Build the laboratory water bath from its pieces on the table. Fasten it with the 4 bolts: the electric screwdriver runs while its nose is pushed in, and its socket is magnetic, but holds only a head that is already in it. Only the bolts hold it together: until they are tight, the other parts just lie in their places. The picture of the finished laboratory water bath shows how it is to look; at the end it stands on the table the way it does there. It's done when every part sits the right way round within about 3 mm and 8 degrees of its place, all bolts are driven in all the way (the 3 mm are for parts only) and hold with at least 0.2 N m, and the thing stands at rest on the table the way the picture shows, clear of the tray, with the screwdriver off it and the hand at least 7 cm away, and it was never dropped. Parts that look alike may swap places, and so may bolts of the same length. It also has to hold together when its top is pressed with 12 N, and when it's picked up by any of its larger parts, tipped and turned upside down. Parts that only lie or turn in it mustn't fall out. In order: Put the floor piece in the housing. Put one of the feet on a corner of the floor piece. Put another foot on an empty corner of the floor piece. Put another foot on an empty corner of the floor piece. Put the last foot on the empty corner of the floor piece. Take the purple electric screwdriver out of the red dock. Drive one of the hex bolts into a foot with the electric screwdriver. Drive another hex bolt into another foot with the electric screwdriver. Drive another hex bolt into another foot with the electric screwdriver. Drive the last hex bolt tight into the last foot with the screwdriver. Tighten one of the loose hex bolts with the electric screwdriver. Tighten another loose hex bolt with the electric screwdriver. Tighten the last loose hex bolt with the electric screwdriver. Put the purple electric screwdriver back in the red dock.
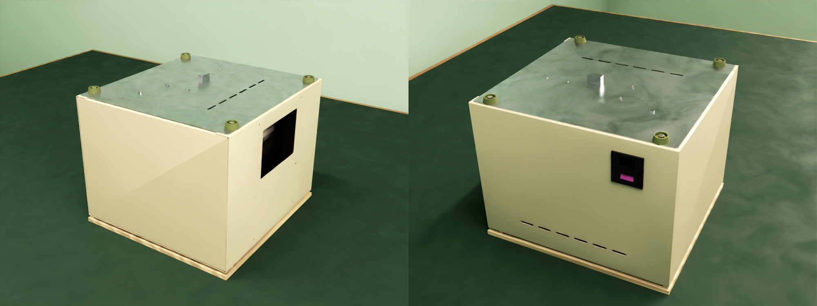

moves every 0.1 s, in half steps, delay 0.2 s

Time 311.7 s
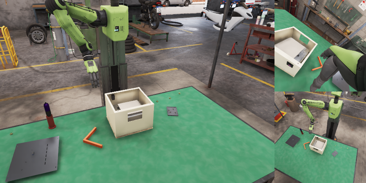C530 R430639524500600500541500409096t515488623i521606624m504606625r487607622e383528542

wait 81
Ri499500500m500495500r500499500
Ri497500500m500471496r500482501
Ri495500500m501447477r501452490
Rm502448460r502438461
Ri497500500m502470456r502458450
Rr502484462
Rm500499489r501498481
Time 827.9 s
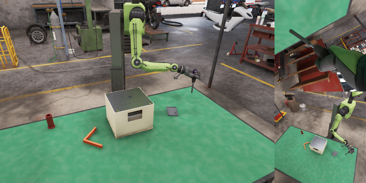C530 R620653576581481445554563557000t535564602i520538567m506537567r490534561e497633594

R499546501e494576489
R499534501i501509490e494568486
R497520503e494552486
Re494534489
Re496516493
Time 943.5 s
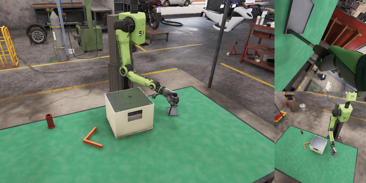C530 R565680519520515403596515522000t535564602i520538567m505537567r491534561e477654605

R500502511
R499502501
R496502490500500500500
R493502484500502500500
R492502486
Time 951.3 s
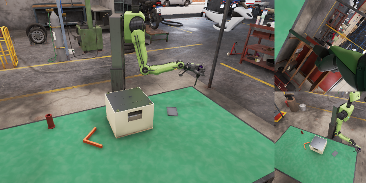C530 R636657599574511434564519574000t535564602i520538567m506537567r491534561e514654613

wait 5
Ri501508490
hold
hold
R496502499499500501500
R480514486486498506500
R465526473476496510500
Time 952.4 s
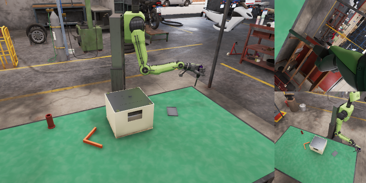C530 R636657598574510434564519574000t535564602i520538567m505537567r490534561e514654613

R458530469472496511500
R458530469470494512500
R458530469470494512500
R458528469470494512500
R458528469470492512500
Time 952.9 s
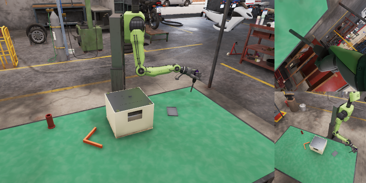C530 R626665590576500436557545568000t535564602i520538567m505537567r490534561e504654606

R459528470470492512500
R459528470470492515500
R458526471472492517500
R456526470473492515500m501508494
R456528470473490515500
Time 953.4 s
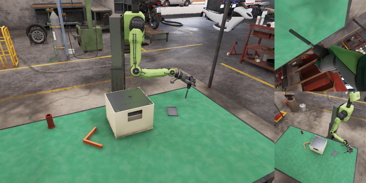C530 R614672582582493443545570556000t535564602i520538567m505537567r490534561e493651597

R456530470472490517500
R455530471472490517500i501508491
R454532470473490518500m500508495
R449536468474490520500
R444542468477490520500
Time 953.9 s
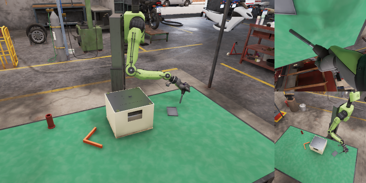C530 R604680575587491452531586540000t535564602i520538567m506537566r491534561e486648591

R441546471480492520500
R446546477487494518500m499508494
R458542486494498514500i501508490
R468536493497500511500
R477526497500502508500
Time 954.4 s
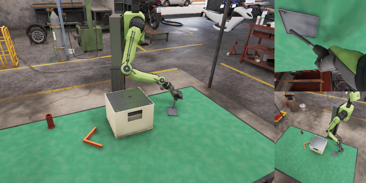C530 R589693567592499460512596525000t535564602i520538567m505537567r490534561e476643585

R486512500
hold
hold
Rr500510492
Rm500508495
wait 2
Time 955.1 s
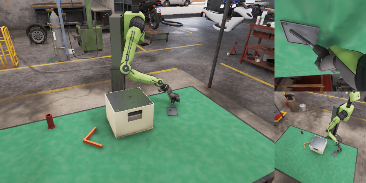C530 R586697566591502459509596525000t535564602i520538567m505537566r491534561e475642585

hold
hold
Rr499510493
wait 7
Rr498510493
R494504503499496499500
R487512504497490497500
R483516503496490496500
R487512501
R492508500500498500500
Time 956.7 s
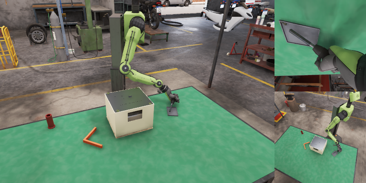C530 R584699566593499463510597524000t535564602i520538567m505537567r490534561e474642585

R493506501
R494506500r500510493
hold
hold
R497500500
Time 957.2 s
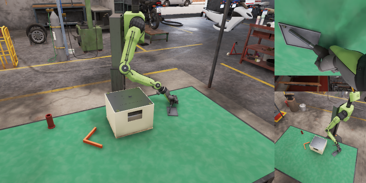C530 R583701566594498465511597523000t535564602i520538567m505537567r490534561e473642586

hold
Rr499509492
hold
hold
hold
hold
hold
hold
Rm501508494
hold
hold
hold
hold
Rm500508495
hold
hold
hold
Rm499508495
hold
hold
hold
hold
Ri500509491r500510492
hold
hold
Ri501509491
hold
Rm501508495
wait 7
Ri502509491
Rm499508494
Rr499509492
hold
hold
Ri501509491
hold
hold
Rm500508495
R493500499
R487502496504498499500
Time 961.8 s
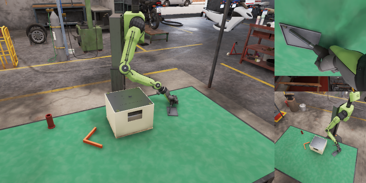C530 R583701566593499464510597523000t535564602i520538567m505537566r491534561e473642586

R487502496
R490502496
R494502494504500499500i501509491
R494502494
R496502496
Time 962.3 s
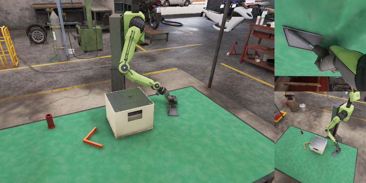C530 R581701565594498465510597523000t535564602i520538567m505537567r490534561e472641585

R496502496m501508495
hold
R497502497
R496502496
R494502494
R494504491
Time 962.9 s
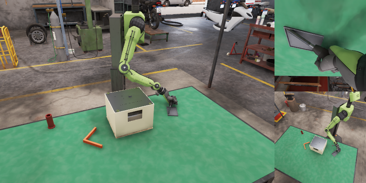C530 R581701564594498465510597523000t535564602i520538567m506537567r490534561e472641584

R493504490m500508495
R493504490
R492504491
R492502491
hold
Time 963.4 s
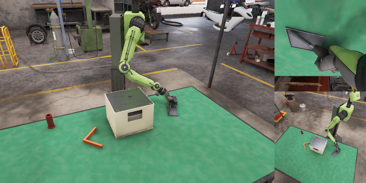C530 R581701562593498465511597523000t535564602i520538567m506537567r490534561e473640583

R492504494
hold
hold
Rm499508494
hold
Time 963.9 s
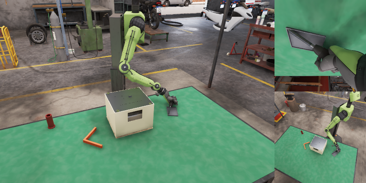C530 R581701562593498464511597524000t535564602i520538567m506537567r490534561e473640582

Ri500509491
R492502500
R494500506
R494500508
R496500510m501508495
